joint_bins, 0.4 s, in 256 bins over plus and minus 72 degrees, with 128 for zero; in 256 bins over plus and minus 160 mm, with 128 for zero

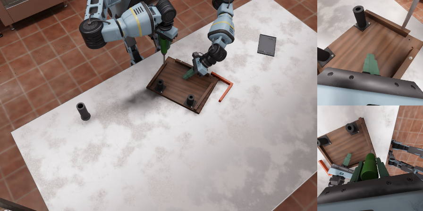R joints 124 40 -86 119 -82 94 -28, 423 -149 968, -1 0 -100, -95 -30 1, 36. L joints 99 7 -90 56 -59 59 -97, 543 -93 792, -24 -69 -69, -81 53 -25, 0. Torso joints 386. Base. Camera 1117 -696 1961, -39 29 -88, 59 81 1

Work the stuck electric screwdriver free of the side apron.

128 126 128 127 128 129 99 83 128 128 128 128 128 128 128 1 128 128 128 128
